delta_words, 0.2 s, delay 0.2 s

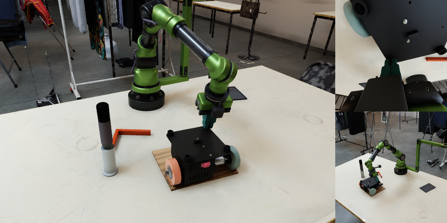R 137 436 710, -5 94 33, -98 2 -20, 6. Camera 557, 1 49 87, 100 -2 0

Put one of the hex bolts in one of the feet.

R right 1 away 1 tipaway 0 close 6
